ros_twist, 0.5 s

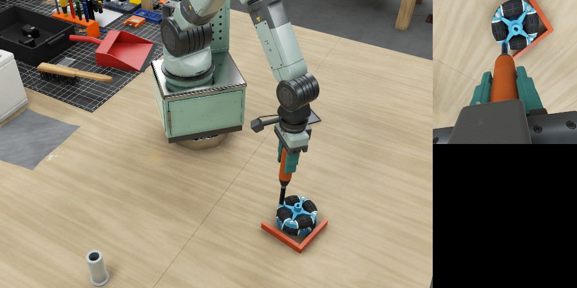R 426 128 212, 0 -2 -100, 100 3 0, 33. Camera 1254 -290 1082, -72 20 -66, 27 96 0

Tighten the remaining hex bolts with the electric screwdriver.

twist: {linear: {x: 0.000, y: 0.001, z: -0.003}, angular: {x: 0.00, y: 0.00, z: 0.00}}
gripper: {position: 0.023}
